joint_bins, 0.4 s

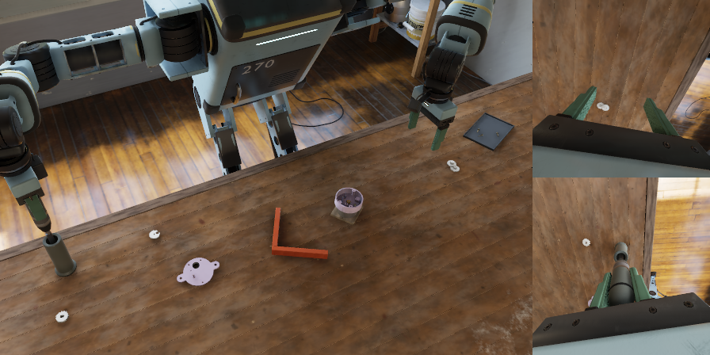R joints 123 96 -80 87 89 -104 -109, 356 -662 972, 0 1 -100, -99 -17 0, 30. L joints 156 48 -136 119 -77 64 -32, 449 264 893, 0 0 -100, -100 0 0, 84. Torso joints 374. Base. Camera 1136 -538 1727, -62 31 -72, 44 90 1

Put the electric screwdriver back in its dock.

117 131 122 131 131 147 128 0 131 129 129 129 130 130 127 194 124 128 128 128
